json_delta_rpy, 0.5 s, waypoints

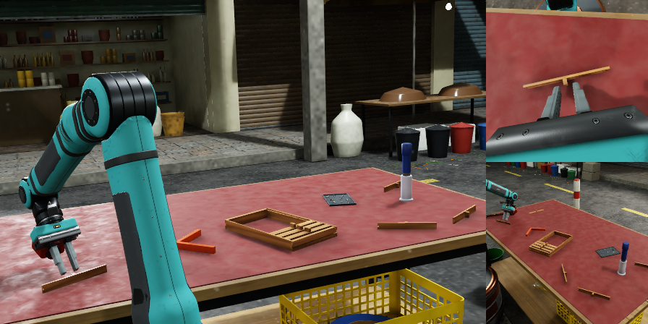R 560 74 31, -56 -12 -82, -22 98 0, 24. Base. Camera -815 353 532, 85 -50 -19, -51 -86 -5

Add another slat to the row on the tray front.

{"arm": {"position": {"x": -9.9, "y": -3.6, "z": -13.6}}, "base": {"forward": 0.0, "left": 0.1, "turn_left": 0.0}}
